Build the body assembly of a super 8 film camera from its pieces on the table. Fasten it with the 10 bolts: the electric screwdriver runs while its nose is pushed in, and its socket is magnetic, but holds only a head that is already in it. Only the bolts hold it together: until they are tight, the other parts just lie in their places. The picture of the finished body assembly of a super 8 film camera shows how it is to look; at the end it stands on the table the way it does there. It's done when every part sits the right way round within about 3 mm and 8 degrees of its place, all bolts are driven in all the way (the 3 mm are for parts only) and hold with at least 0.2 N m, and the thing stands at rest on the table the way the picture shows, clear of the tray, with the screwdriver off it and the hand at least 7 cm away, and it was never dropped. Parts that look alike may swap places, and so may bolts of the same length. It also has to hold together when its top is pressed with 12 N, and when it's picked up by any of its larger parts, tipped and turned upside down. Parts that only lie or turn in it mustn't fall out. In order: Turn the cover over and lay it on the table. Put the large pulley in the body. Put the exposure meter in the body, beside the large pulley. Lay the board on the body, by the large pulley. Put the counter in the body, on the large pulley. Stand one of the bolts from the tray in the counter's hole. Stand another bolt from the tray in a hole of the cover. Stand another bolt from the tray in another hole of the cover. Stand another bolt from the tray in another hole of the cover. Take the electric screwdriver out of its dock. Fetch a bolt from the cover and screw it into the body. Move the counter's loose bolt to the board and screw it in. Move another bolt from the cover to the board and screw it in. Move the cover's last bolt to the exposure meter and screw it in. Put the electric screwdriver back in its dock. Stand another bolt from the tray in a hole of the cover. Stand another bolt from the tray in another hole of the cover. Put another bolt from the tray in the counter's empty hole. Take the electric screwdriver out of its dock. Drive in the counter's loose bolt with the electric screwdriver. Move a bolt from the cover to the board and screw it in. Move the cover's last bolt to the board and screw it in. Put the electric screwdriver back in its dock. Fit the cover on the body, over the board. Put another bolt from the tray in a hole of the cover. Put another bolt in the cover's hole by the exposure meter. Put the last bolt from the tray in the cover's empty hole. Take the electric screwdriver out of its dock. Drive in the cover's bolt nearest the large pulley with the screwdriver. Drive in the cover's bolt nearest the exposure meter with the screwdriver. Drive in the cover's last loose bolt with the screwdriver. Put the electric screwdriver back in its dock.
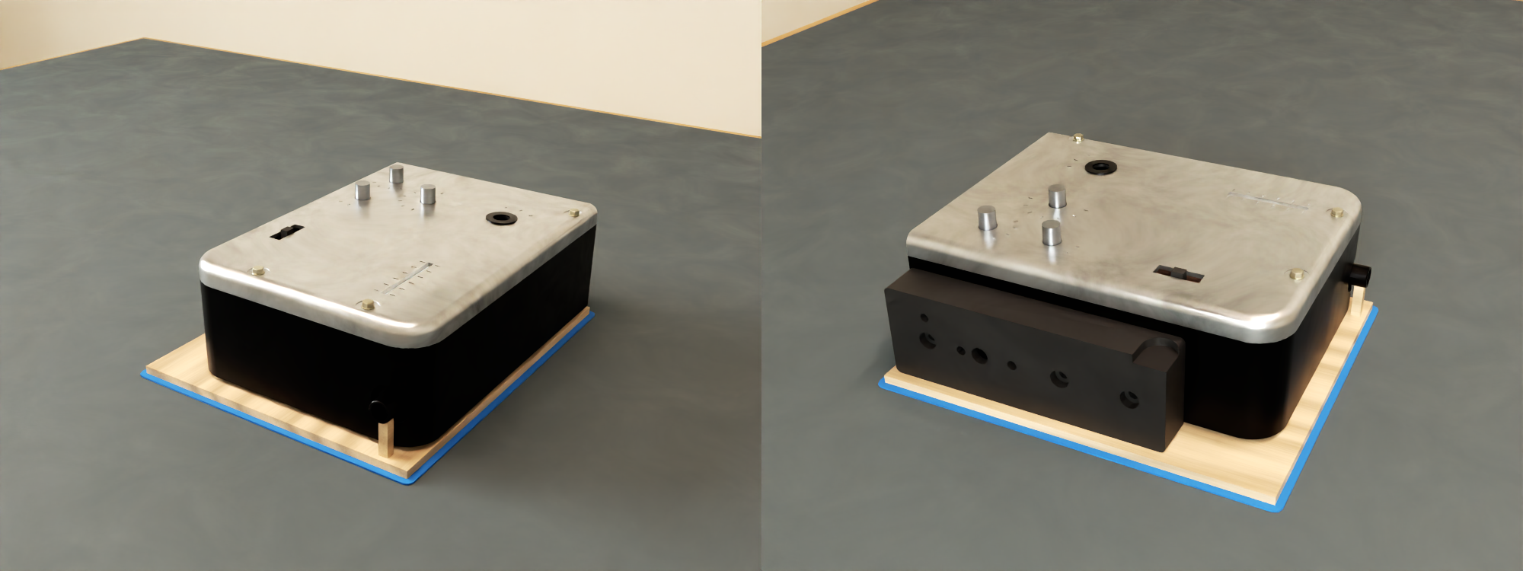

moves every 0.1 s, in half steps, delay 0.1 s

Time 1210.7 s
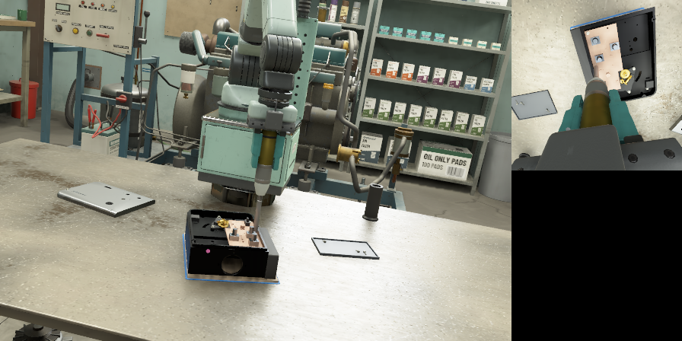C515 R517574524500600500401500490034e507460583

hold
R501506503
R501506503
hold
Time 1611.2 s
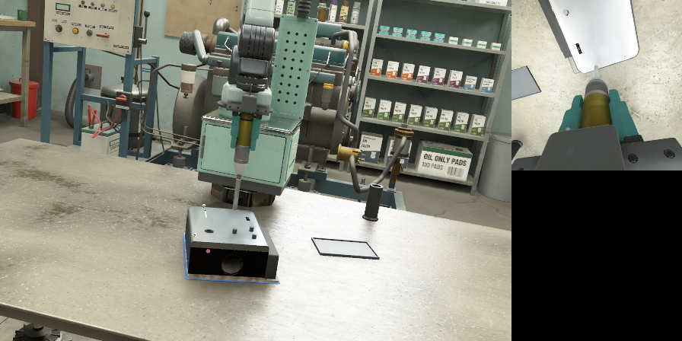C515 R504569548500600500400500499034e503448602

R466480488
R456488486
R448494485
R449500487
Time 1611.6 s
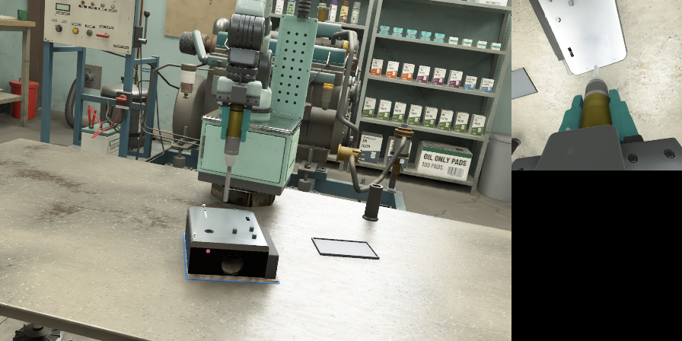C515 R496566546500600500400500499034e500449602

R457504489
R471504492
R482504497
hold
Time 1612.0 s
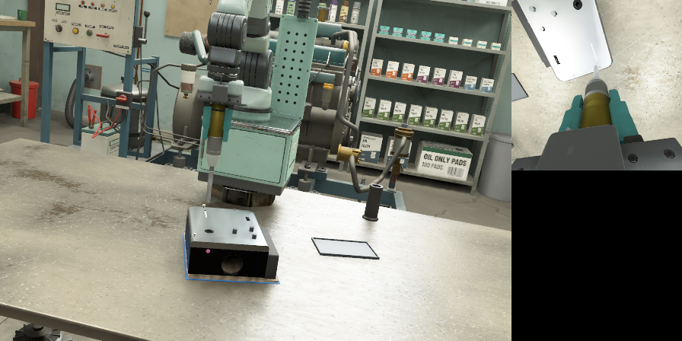C515 R488567544500600500400500499034e497450600

R498500499
hold
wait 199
R499500502
R498502506
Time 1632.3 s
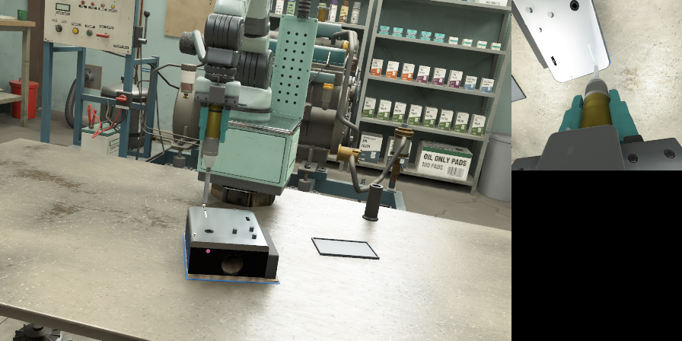C515 R487567544500600500400500499034e497450600

R499504508
R499506508
R498506506
R499504502
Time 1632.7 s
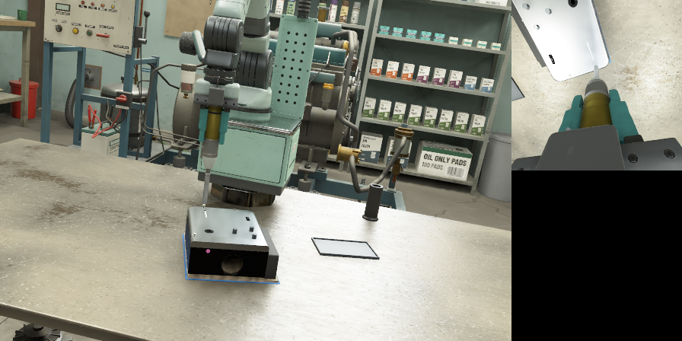C515 R487569545500600500400500499034e497450599

R499502502
R499502502
R500504500
R500504500
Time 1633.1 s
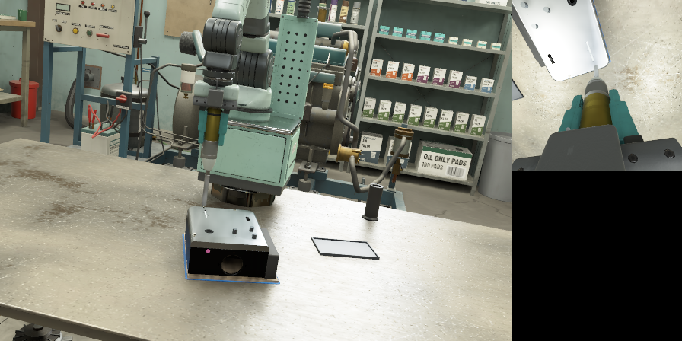C515 R487570546501600500400501499034e497450599

R501504503
hold
R501502503
R501504503
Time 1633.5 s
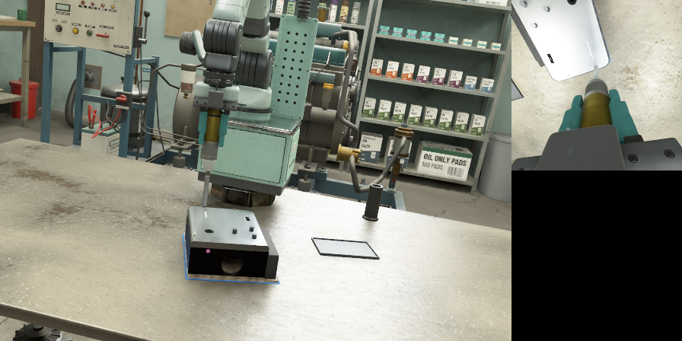C515 R487570546500600500400500499034e497450599

R502506505
hold
hold
R501504503
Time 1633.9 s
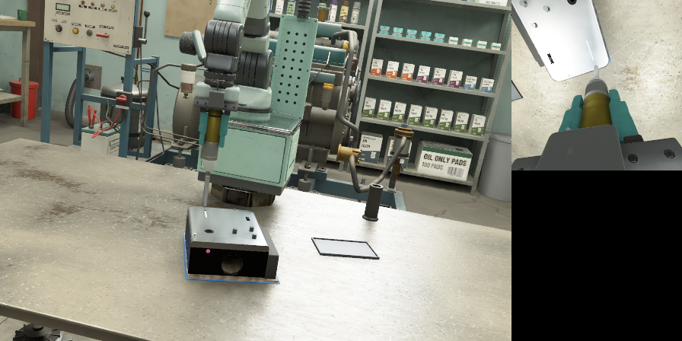C515 R487571546500600499400500499034e497450599

R501506503
hold
hold
hold
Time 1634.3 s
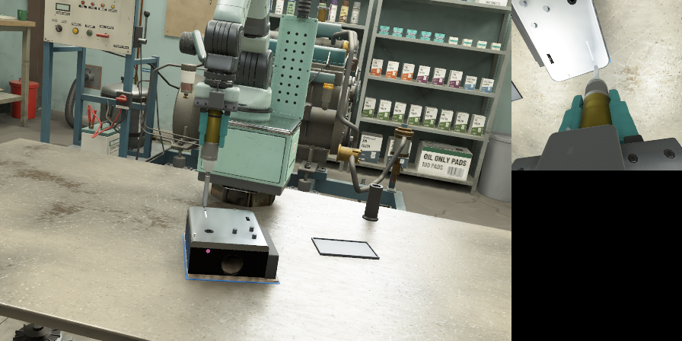C515 R487571546500600499400500499034e497450599

R500506500
hold
hold
hold
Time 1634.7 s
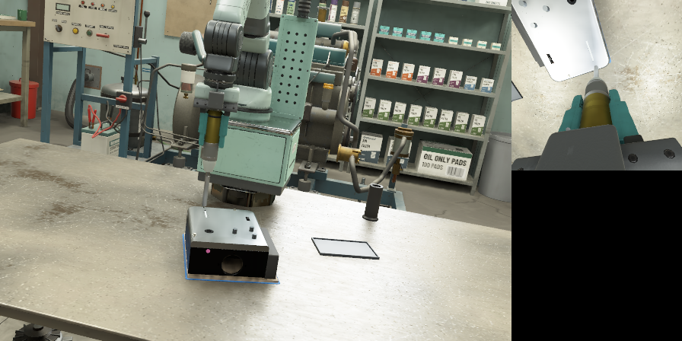C515 R487571546500600500400500499034e497450599

hold
hold
R499506502
R500504500
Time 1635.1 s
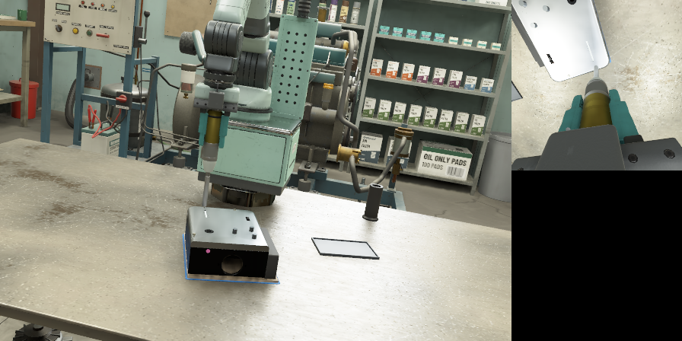C515 R487571546500600500400500499034e497450599

hold
hold
R499504502
hold
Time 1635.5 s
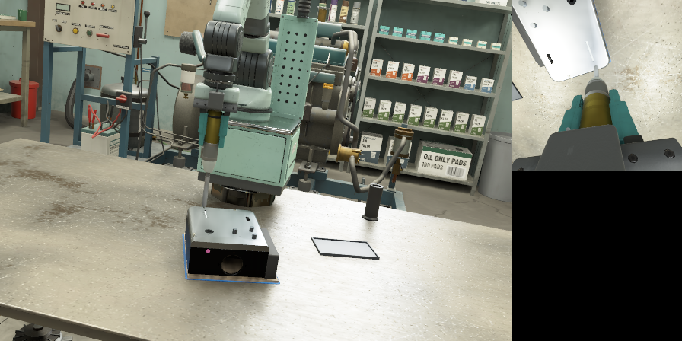C515 R487571546500600500400500499034e497450599

hold
hold
hold
hold
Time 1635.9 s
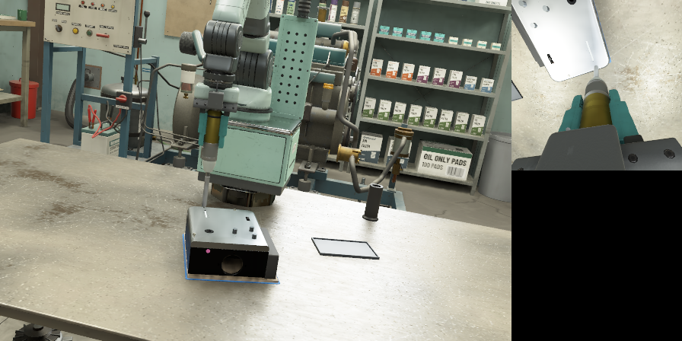C515 R487571546500600500400500499034e497450599

hold
hold
hold
hold
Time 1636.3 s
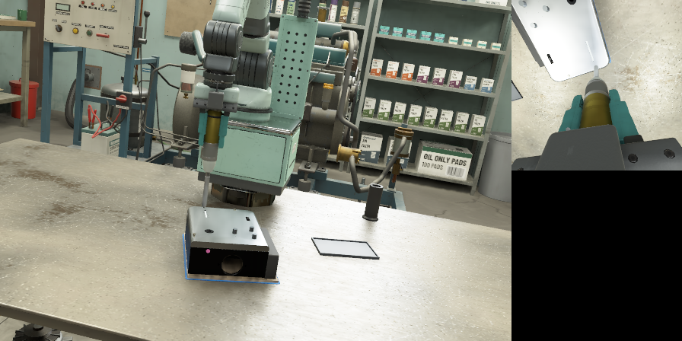C515 R487571546500600500400500499034e497450599

hold
hold
hold
hold
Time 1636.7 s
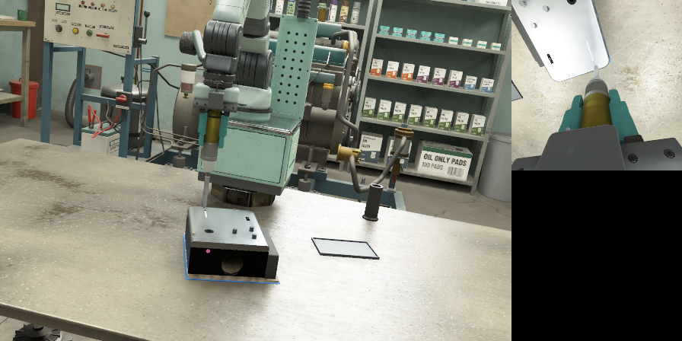C515 R487571546500600500400500499034e497450599

hold
hold
hold
hold
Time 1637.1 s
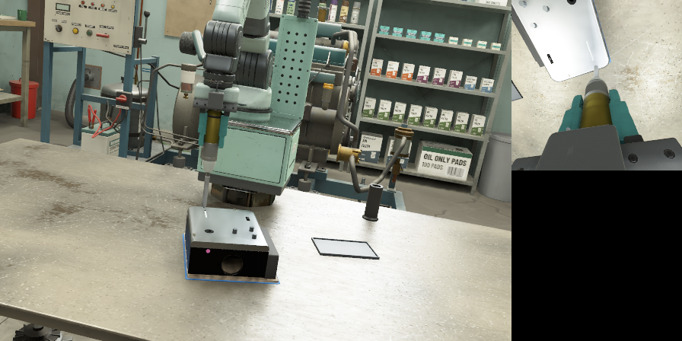C515 R487571546500600500400500499034e497450599

hold
hold
hold
hold
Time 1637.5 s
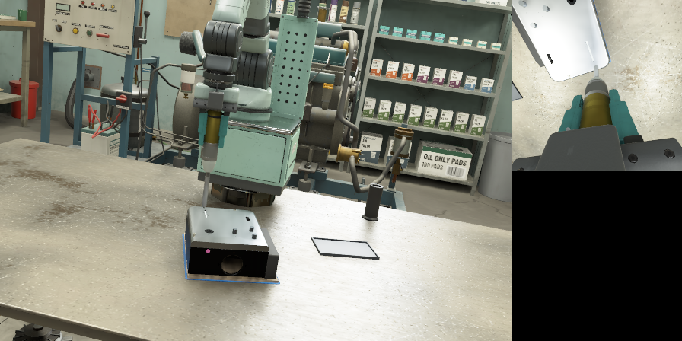C515 R487571546500600500400500499034e497450599

hold
hold
hold
hold
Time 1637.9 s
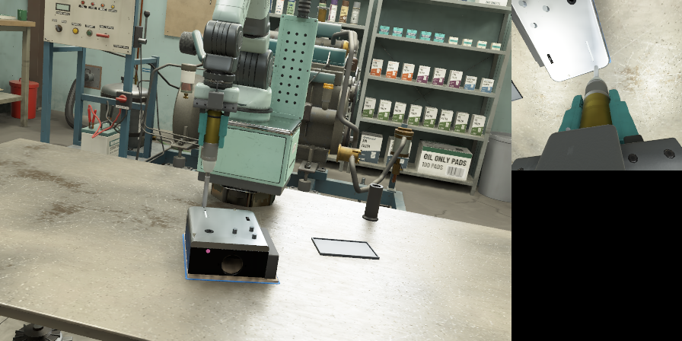C515 R487571546500600500400500499034e497450599

hold
hold
hold
hold
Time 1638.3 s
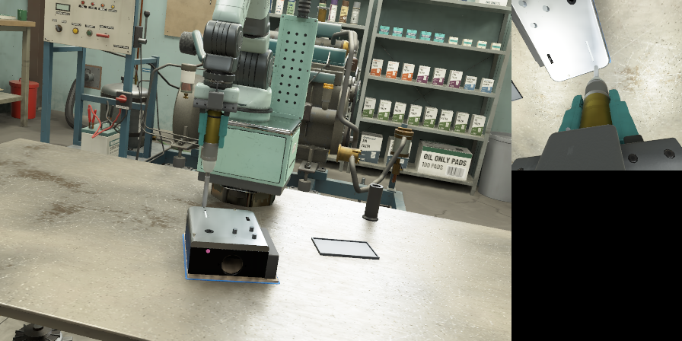C515 R487571546500600500400500499034e497450599

hold
hold
hold
hold
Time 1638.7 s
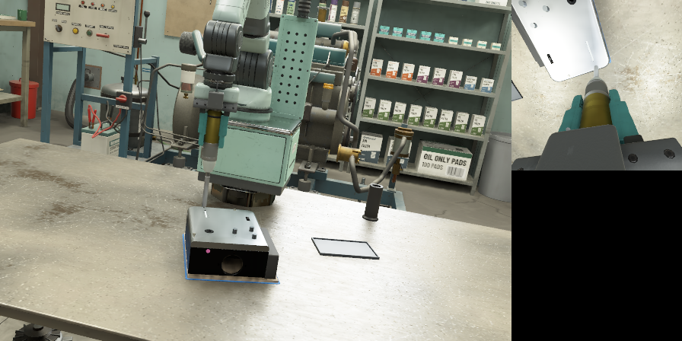C515 R487571546500600500400500499034e497450599

hold
hold
hold
hold
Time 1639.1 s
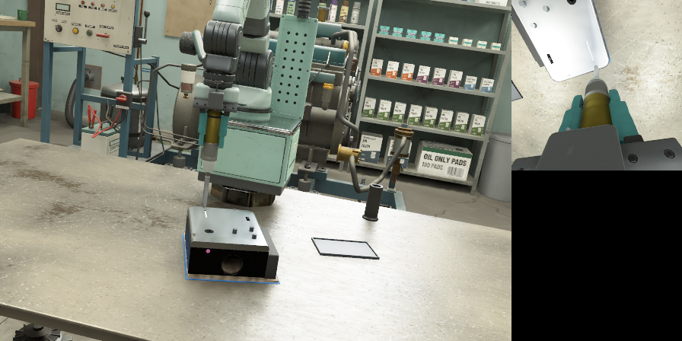C515 R487571546500600500400500499034e497450599

hold
hold
hold
hold
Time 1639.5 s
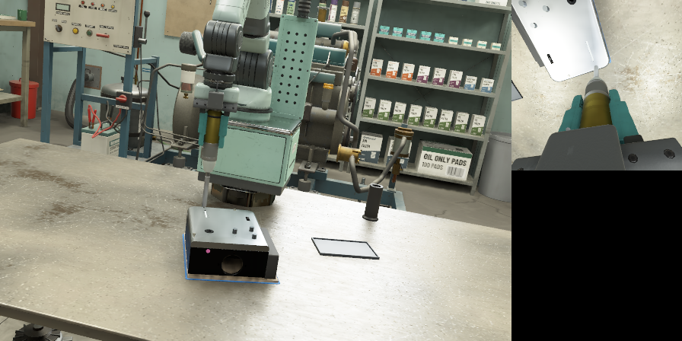C515 R487571546500600500400500499034e497450599

hold
hold
hold
hold
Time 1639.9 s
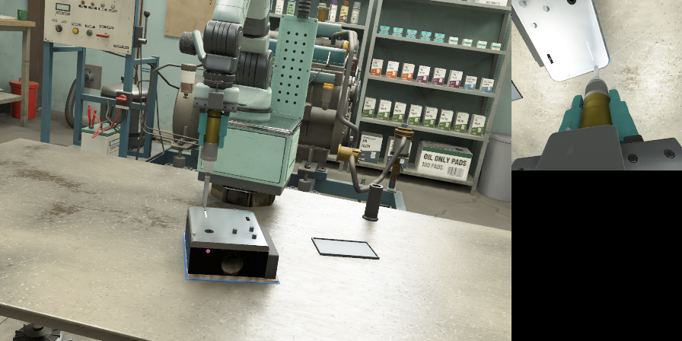C515 R487571546500600500400500499034e497450599

hold
hold
hold
hold
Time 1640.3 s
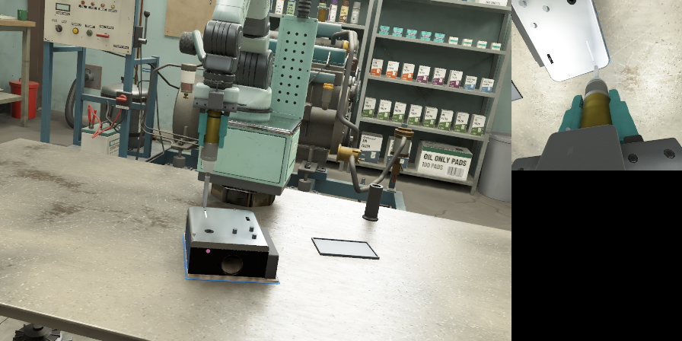C515 R487571546500600500400500499034e497450599

hold
hold
hold
hold
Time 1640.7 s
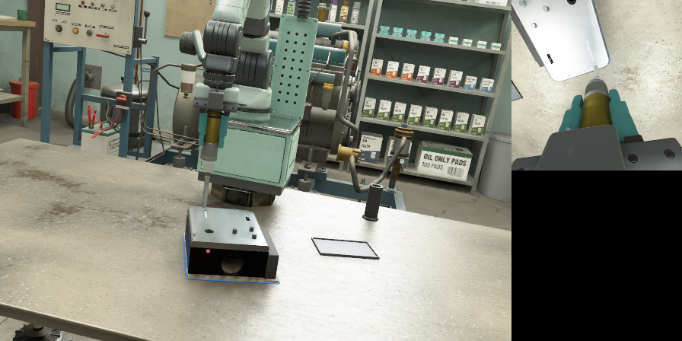C515 R487571546500600500400500499034e497450599

hold
hold
hold
hold
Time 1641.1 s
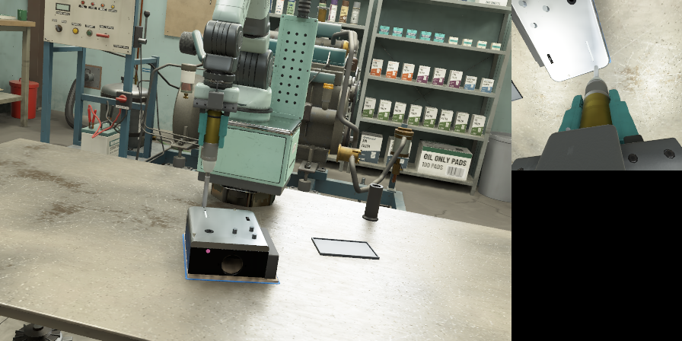C515 R487571546500600500400500499034e497450599

hold
hold
hold
hold
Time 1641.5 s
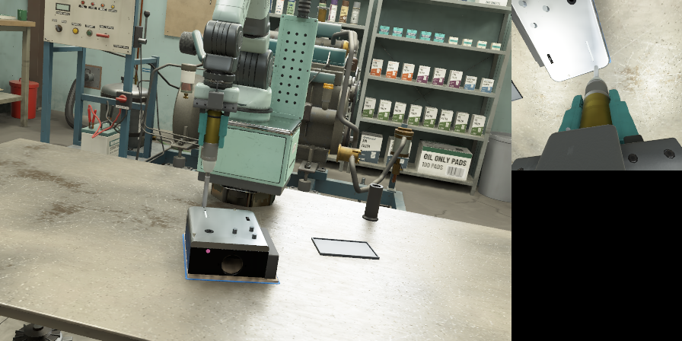C515 R487571546500600500400500499034e497450599

R499506502
hold
R499508502
hold
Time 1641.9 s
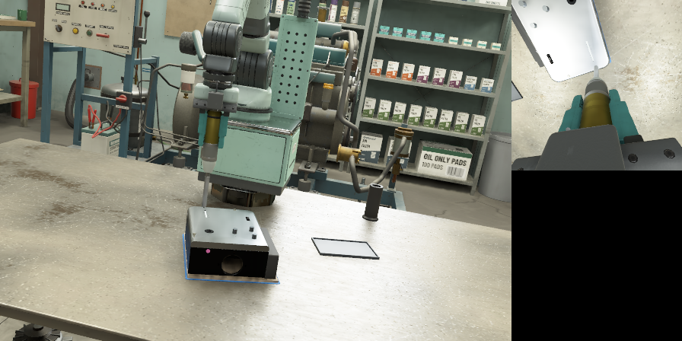C515 R487571546501600500400501499034e496451598

hold
R499506502
hold
hold
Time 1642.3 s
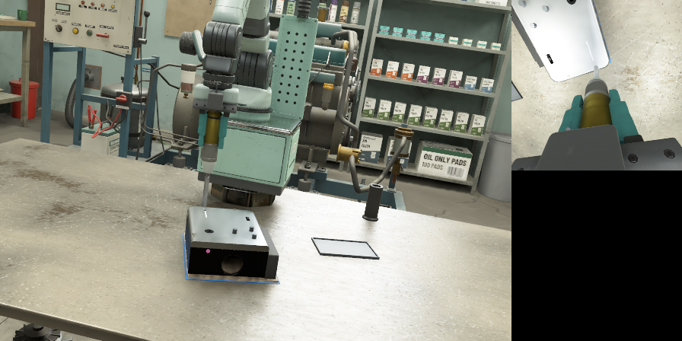C515 R487572546501600500400501499034e496451598

R501508503
hold
hold
hold
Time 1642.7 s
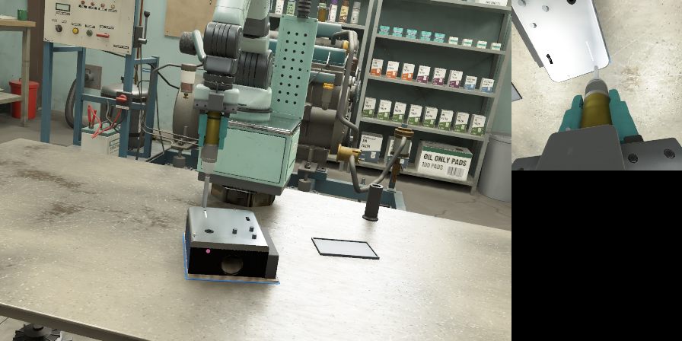C515 R487572546500600500400500499034e497451598

R499508502
hold
hold
hold
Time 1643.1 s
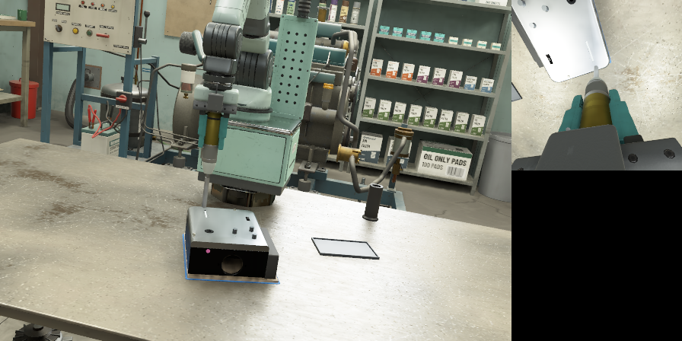C515 R487572546501600500400501499034e496451598

hold
hold
R501508503
hold
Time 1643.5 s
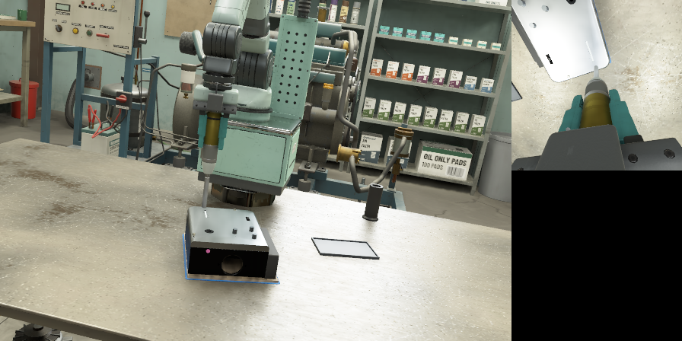C515 R487572546500600500400500499034e496451598

R499508502
hold
R501508503
hold
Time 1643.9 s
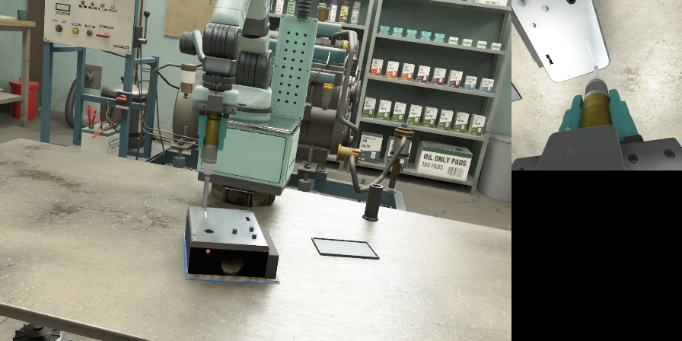C515 R487572546500600500400500498034e496451598

hold
hold
hold
hold
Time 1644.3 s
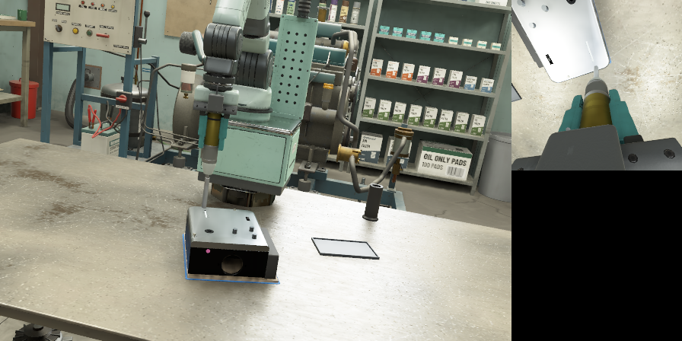C515 R487572546500600500400500499034e497451598

hold
hold
hold
hold
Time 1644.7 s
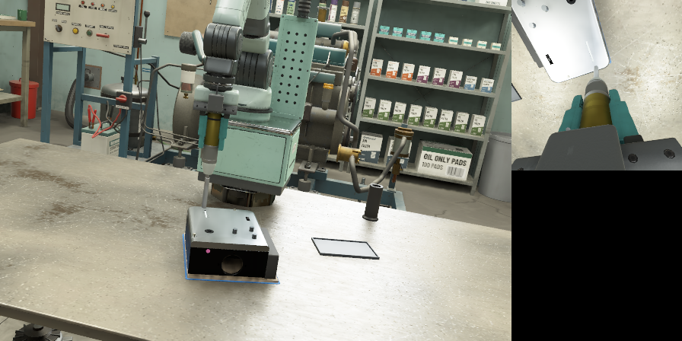C515 R487572546500600500400500499034e497451598

hold
hold
hold
hold
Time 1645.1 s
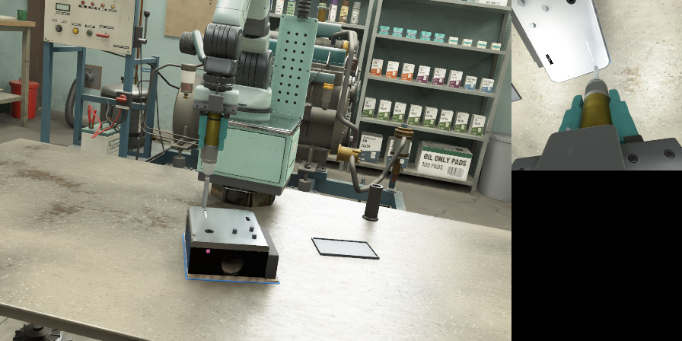C515 R487572546500600500400500499034e497451598

hold
hold
hold
hold
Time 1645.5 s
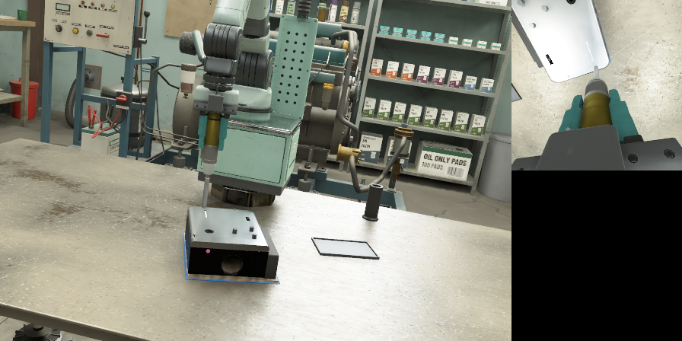C515 R487572546500600500400500499034e497451598

hold
hold
hold
hold
